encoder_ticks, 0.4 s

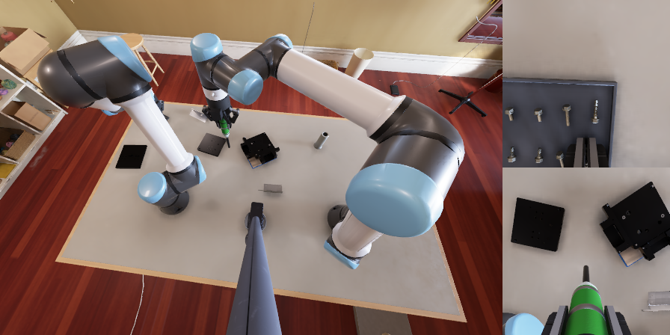R joints 54 19 73 91 91 55, 318 167 318, 1 0 -100, -1 -100 0, 31. L joints -39 24 112 136 90 30, 567 661 28, 0 0 -100, 93 -36 0, 2. Camera -100 7 842, 42 5 -91, 12 -99 0
2667,2259,2876,3088,3080,2671,31,1602,2322,3325,3598,3073,2385,2

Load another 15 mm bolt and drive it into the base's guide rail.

2667,2258,2879,3092,3080,2671,0,1602,2320,3324,3596,3072,2386,1
